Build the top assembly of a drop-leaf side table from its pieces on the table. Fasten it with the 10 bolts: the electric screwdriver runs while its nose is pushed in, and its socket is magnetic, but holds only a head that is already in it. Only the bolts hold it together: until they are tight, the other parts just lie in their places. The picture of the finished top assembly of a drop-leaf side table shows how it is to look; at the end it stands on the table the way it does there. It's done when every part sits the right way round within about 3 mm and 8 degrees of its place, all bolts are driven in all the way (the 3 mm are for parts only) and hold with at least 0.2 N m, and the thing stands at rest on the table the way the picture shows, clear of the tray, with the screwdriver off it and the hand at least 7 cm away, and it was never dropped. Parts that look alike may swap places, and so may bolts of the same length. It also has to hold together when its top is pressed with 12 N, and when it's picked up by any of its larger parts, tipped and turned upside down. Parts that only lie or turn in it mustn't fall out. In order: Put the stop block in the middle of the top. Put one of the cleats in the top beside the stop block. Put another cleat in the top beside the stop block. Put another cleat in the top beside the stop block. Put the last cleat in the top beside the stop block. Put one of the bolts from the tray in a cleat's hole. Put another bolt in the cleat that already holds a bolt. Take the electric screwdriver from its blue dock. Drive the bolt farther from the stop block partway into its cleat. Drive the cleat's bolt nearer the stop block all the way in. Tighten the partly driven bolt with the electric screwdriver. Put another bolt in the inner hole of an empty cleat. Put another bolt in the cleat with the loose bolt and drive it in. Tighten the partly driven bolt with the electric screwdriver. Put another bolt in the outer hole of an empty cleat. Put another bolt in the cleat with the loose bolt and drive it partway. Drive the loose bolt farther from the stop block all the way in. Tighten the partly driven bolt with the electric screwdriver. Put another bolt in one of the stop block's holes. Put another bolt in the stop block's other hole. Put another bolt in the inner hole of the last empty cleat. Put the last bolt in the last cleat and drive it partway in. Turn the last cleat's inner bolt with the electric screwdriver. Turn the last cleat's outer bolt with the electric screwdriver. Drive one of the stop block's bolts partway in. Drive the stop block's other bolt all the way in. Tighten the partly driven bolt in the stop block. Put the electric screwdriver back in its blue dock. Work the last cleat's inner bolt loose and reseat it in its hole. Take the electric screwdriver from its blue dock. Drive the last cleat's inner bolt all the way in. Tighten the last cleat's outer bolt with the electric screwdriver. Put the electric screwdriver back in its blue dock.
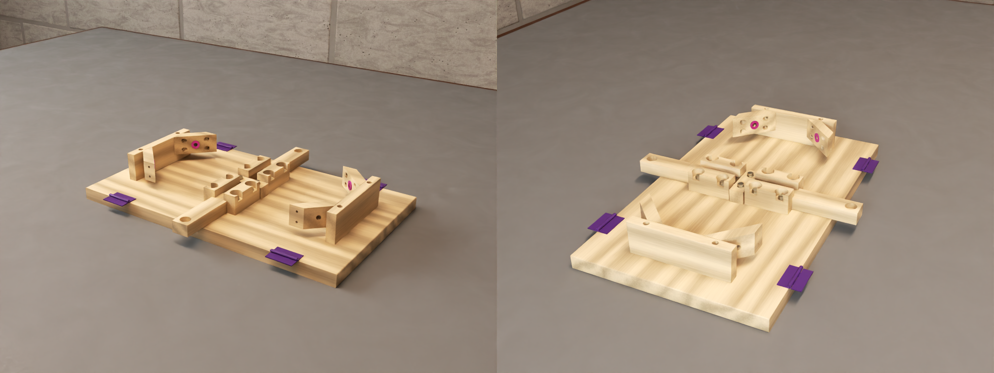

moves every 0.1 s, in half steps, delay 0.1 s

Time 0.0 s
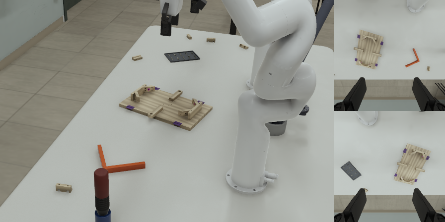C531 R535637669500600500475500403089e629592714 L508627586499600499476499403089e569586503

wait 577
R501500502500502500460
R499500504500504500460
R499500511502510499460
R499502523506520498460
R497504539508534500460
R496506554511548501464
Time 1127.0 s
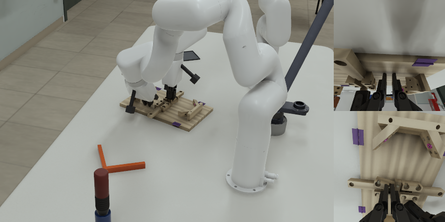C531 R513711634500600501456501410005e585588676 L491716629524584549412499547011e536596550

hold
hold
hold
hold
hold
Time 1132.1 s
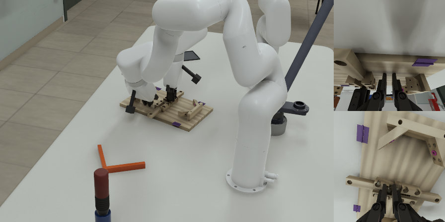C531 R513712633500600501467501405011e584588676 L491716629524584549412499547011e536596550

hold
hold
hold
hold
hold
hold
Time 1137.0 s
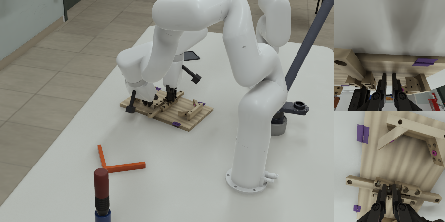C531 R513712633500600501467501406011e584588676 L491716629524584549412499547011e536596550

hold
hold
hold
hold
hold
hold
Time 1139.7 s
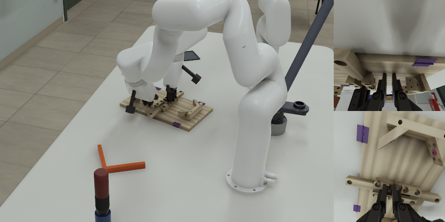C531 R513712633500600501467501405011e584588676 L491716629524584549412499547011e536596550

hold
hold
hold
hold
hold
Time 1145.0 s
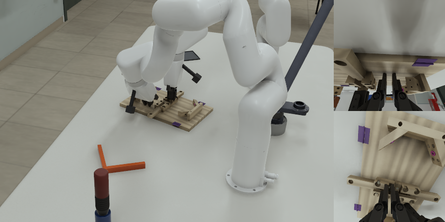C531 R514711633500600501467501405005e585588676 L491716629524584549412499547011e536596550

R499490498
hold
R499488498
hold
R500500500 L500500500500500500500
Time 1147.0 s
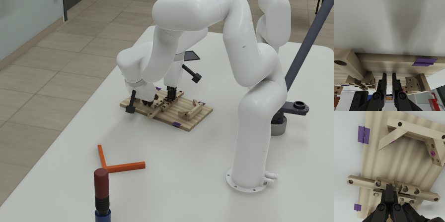C531 R514711633500600501467501405000e585588676 L491716629524584549412499547011e536596550

hold
hold
hold
hold
hold
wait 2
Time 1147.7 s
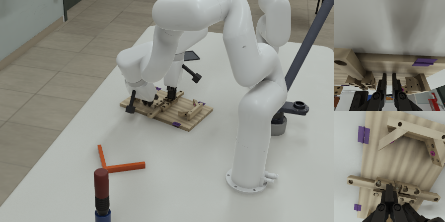C531 R514711633500600501467501405000e585588676 L491716629524584549412499547011e536596550

hold
hold
hold
hold
hold
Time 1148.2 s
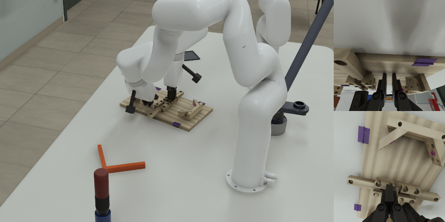C531 R514711633500600501467501405000e585588676 L491716629524584549412499547011e536596550

hold
hold
hold
hold
hold
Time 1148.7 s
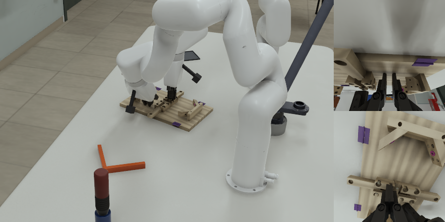C531 R514711633500600501467501405000e585588676 L491716629524584549412499547011e536596550

hold
hold
hold
hold
hold
hold
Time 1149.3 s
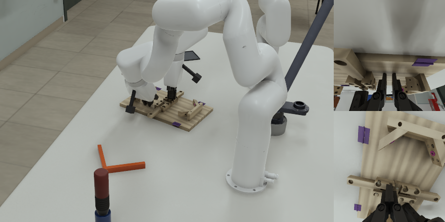C531 R514711633500600501467501405000e585588676 L491716629524584549412499547011e536596550

hold
hold
hold
hold
hold
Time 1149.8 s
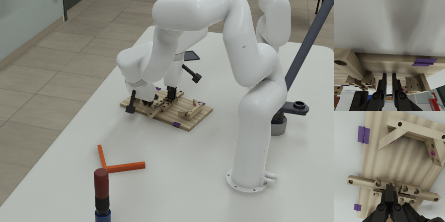C531 R514711633500600501467501405000e585588676 L491716629524584549412499547011e536596550

hold
hold
hold
hold
hold
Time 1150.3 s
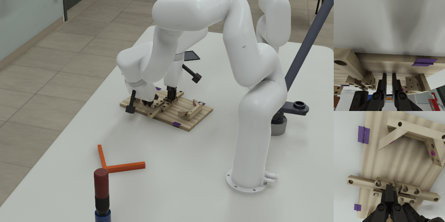C531 R514711633500600501467501405000e585588676 L491716629524584549412499547011e536596550

hold
hold
hold
hold
hold
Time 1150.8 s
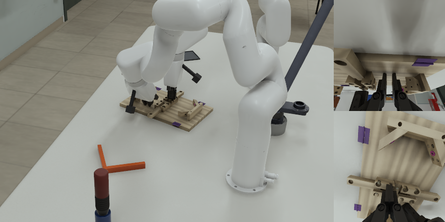C531 R514711633500600501467501405000e585588676 L491716629524584549412499547011e536596550

hold
hold
hold
hold
hold
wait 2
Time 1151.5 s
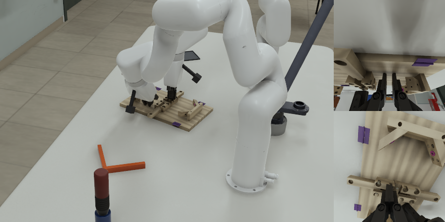C531 R514711633500600501467501405000e585588676 L491716629524584549412499547011e536596550

hold
hold
hold
hold
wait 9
R498498501
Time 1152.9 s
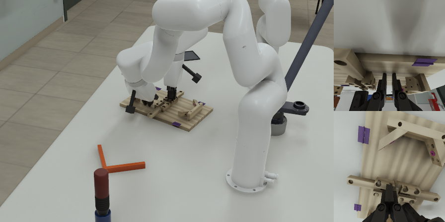C531 R514711633500600501467501405000e585588676 L491716629524584549412499547011e536596550

R498496501500500500514
R498494501500500500511
hold
hold
hold
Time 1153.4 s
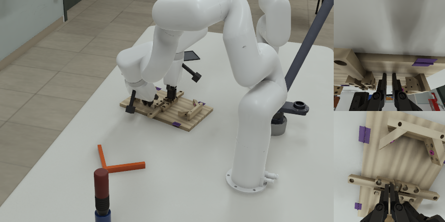C531 R513710633500600501467501405011e586587676 L491716629524584549412499547011e536596550

hold
hold
hold
hold
hold
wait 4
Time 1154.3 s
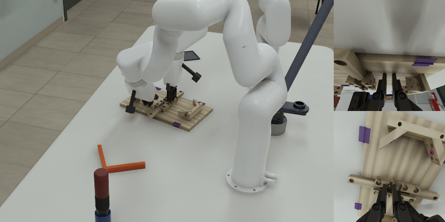C531 R513711633500600501467501405011e586587676 L491716629524584549412499547011e536596550

hold
hold
hold
hold
hold
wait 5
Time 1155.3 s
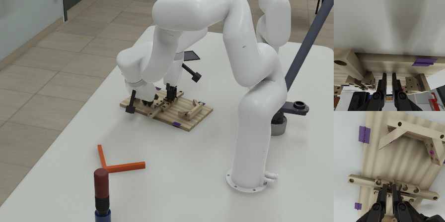C531 R513711633500600501467501405011e586587676 L491716629524584549412499547011e536596550

hold
hold
hold
hold
hold
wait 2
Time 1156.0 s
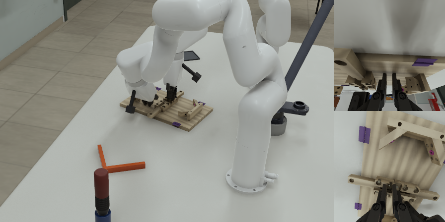C531 R513711633500600501467501405011e586587676 L491716629524584549412499547011e536596550

hold
hold
hold
hold
hold
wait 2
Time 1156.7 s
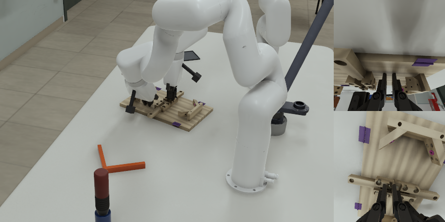C531 R513711633500600501467501405011e586587676 L491716629524584549412499547011e536596550

hold
hold
hold
hold
hold
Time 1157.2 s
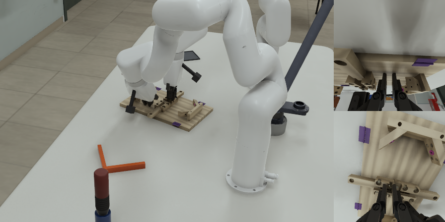C531 R513711633500600501467501405011e586587676 L491716629524584549412499547011e536596550

hold
hold
hold
hold
hold
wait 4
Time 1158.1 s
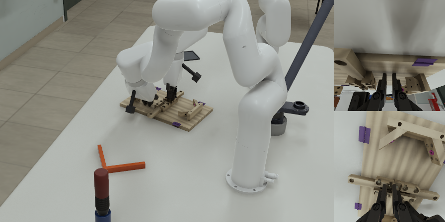C531 R513711633500600501467501405011e586587676 L491716629524584549412499547011e536596550

hold
hold
hold
hold
hold
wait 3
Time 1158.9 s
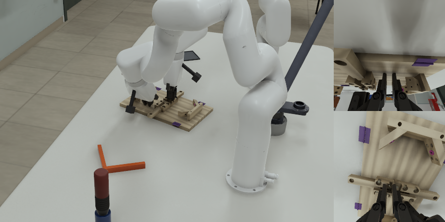C531 R513711633500600501467501405011e586587676 L491716629524584549412499547011e536596550

hold
hold
hold
hold
hold
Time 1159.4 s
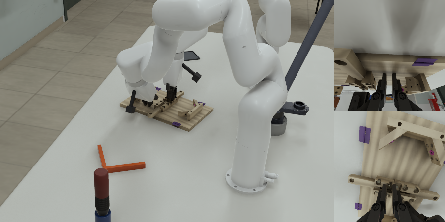C531 R513711633500600501467501405011e586587676 L491716629524584549412499547011e536596550

hold
hold
hold
hold
hold
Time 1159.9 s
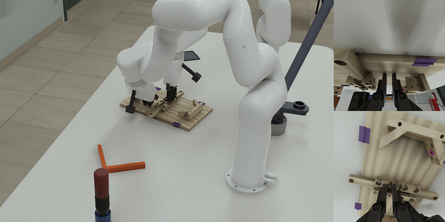C531 R513711633500600501467501405011e586587676 L491716629524584549412499547011e536596550

hold
hold
hold
hold
hold
hold
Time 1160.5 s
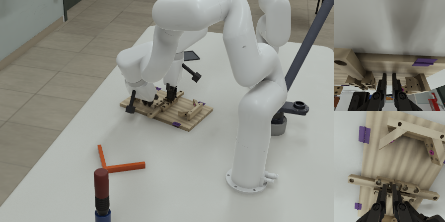C531 R513711633500600501467501405011e586587676 L491716629524584549412499547011e536596550

hold
hold
hold
hold
hold
hold
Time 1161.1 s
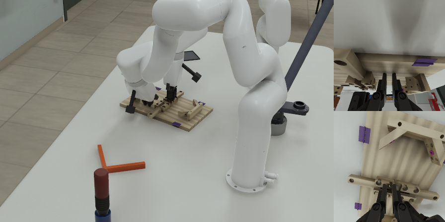C531 R513711633500600501467501405011e586587676 L491716629524584549412499547011e536596550

hold
hold
hold
hold
hold
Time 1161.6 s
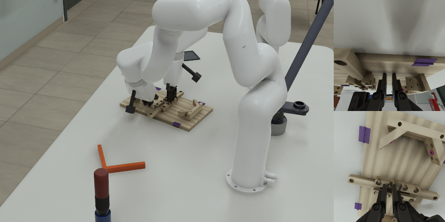C531 R513711633500600501467501405011e586587676 L491716629524584549412499547011e536596550

hold
L500502500
L502504499
L504506499
L504508499
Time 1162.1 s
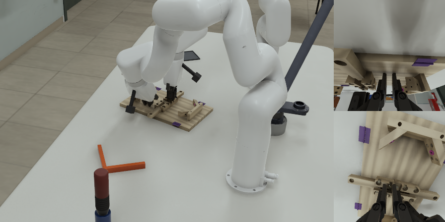C531 R513711633500600501467501405011e586587676 L491716629524584549412498547011e536596550

L504510499
hold
hold
hold
hold
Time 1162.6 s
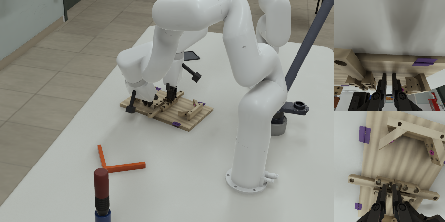C531 R513711633500600501467501405011e586587676 L491716629524584549412498547011e536596550

hold
hold
hold
hold
L506512498
L506514498
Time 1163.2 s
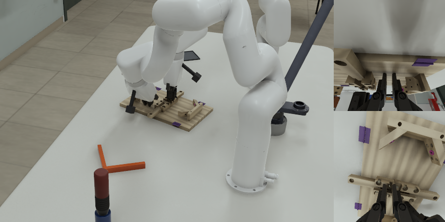C531 R513711633500600501467501405011e586587676 L491716629524584549412498547011e536596550

L505516496
L507518496
L507520496
hold
hold
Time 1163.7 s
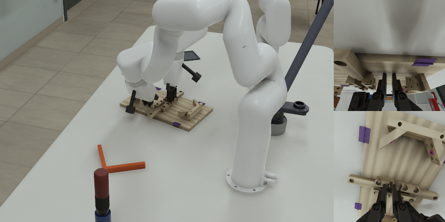C531 R513711633500600501467501405011e586587676 L491716629524584549412498547011e536596550

hold
hold
hold
hold
L509522495
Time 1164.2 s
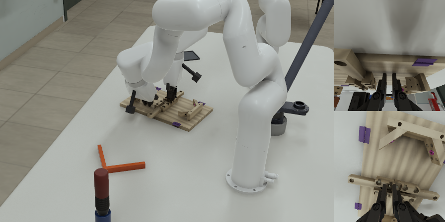C531 R513710633500600501467501405011e586587676 L491716629524584549412498547011e536596550

hold
L509524495
L511526494
hold
L510528493
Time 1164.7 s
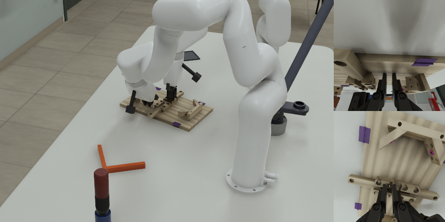C531 R513710633500600501467501405011e586587676 L491716629524584550412498547011e536596550

hold
hold
hold
hold
hold
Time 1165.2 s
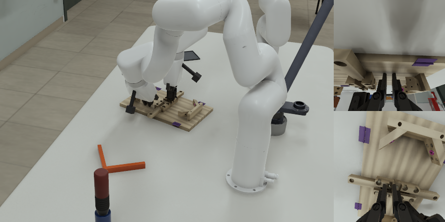C531 R513710633500600501467501405011e586587676 L491716629524583550412498547011e536596550

hold
L510530493
hold
L512532492
L512534492
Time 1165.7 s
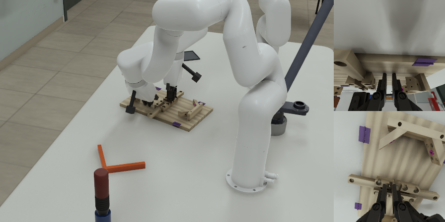C531 R513710633500600501467501405011e586587676 L491716629524583550412498547011e536596550

L512536492
L514538491
hold
hold
hold
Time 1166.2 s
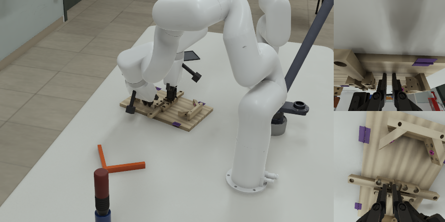C531 R513710633500600501467501405011e586587676 L491716629524583550412497547011e536596550

hold
hold
hold
R500502500
R500506500
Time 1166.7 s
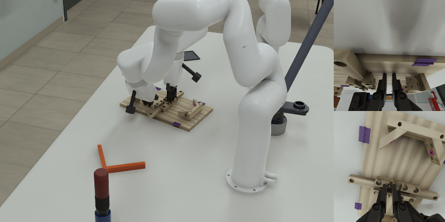C531 R513711633500600501467501405011e586587676 L491716629524583550412497547011e536596550

R499508498
R497508499
R497506499
hold
R500504500
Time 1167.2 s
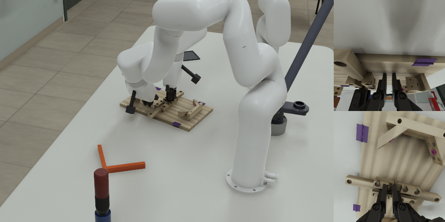C531 R513712633500600501467501406011e584588676 L491716629524583550412497547011e536596550

hold
hold
hold
hold
hold
